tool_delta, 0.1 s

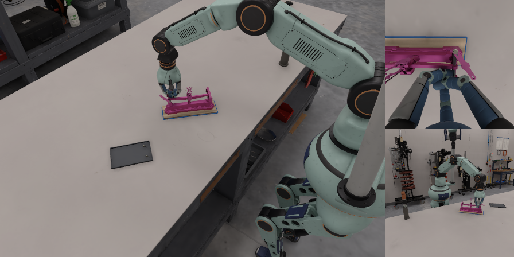R -94 770 908, 1 100 0, -94 1 35, 12, tips 0 3 138, -22 -13 121, -10 -10 144. Base. Camera 836, 0 73 69, 100 1 0

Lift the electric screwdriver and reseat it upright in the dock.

R498509504499500500505t500504500i515509517m522503488 B500500500
